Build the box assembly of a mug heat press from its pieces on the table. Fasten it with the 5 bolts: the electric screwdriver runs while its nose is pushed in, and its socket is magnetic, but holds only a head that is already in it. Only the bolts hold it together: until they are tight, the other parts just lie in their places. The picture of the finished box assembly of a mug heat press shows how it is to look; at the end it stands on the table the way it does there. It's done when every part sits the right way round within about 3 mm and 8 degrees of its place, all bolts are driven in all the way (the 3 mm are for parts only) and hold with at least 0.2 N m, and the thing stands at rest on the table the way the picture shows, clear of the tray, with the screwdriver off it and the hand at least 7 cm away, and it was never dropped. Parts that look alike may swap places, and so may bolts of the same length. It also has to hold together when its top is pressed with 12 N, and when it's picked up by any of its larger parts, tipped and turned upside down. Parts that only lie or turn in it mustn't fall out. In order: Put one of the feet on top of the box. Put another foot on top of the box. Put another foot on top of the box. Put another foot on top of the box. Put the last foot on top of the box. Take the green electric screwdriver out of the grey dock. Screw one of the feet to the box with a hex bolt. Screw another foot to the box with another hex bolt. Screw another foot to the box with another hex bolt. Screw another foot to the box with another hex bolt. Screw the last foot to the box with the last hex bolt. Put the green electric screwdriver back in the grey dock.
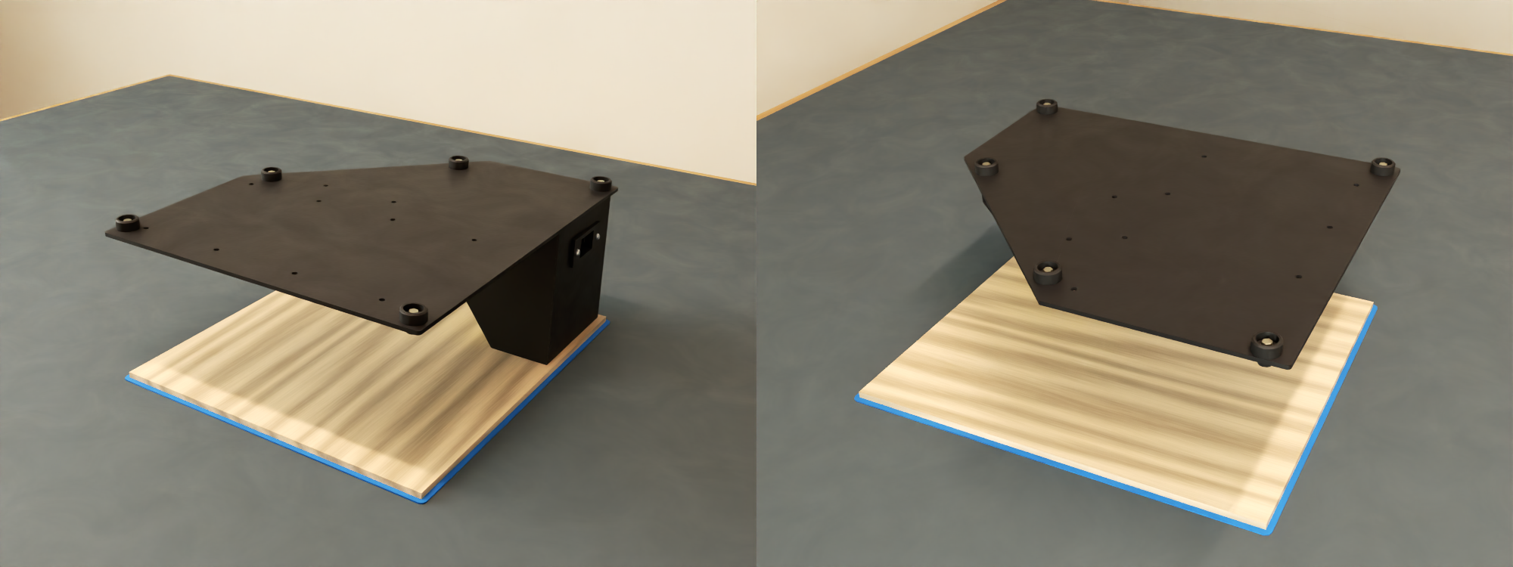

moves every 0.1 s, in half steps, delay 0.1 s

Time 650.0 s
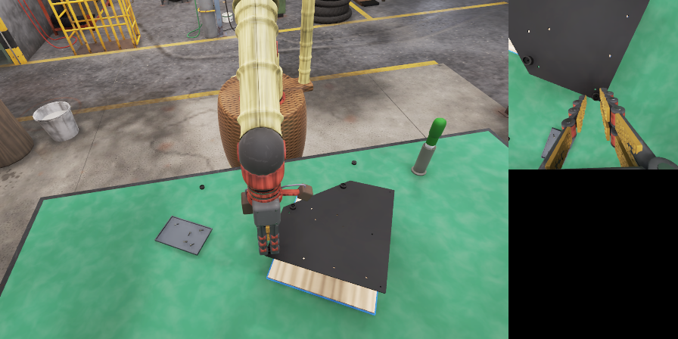C545 R499651349500600499507499400026e498533443

R449492577500496500500
R444504581500494500505
R442518585502494501500
R442528585502494501500
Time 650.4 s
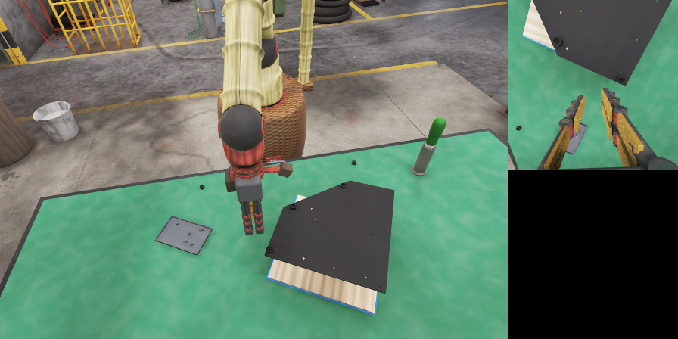C545 R488651365500600498510498401031e494527454

R444534586502494501500
R444534586
R443534588501496503500e480500537
R442534589501494503503
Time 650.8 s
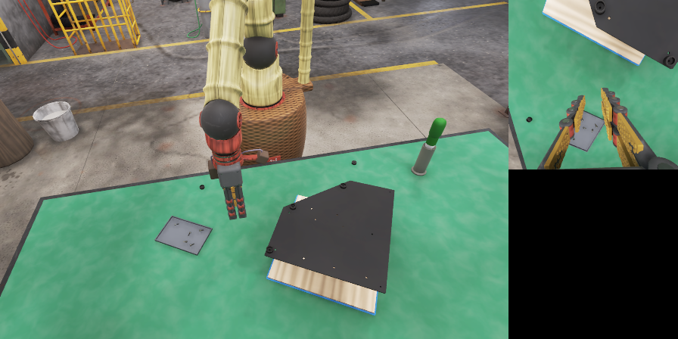C545 R477658382500600498513498401031e490525463

R441536587502494501500
R442532582502494501500
R442534582502494501500
R444534586502494501494
